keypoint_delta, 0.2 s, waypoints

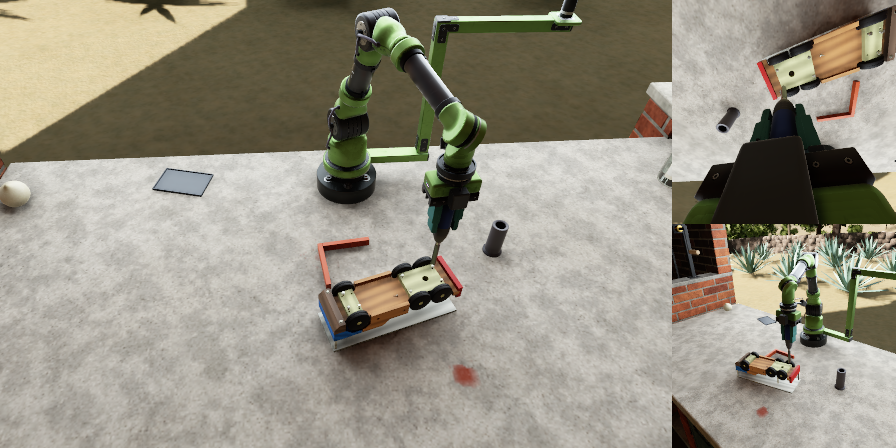R 218 688 678, 0 100 -1, -98 0 -19, 32. Camera 1685, 0 71 70, 100 -1 0

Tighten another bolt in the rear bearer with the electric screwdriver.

R500504502490500498510500502
